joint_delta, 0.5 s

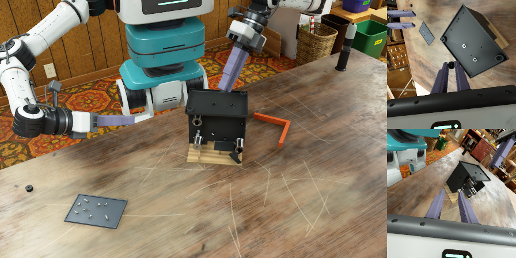R joints 57 58 -58 70 -42 97 -121, 439 -249 197, -26 87 -42, 82 42 38, 36. L joints 84 39 -70 108 89 -72 -87, 489 31 270, 24 -52 -82, -35 74 -57, 17. Torso joints 349. Base. Camera 1245 -359 798, -73 28 -63, 37 93 -1

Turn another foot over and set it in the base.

R524582480529339499483500 L581366433308523314492483 B500500500
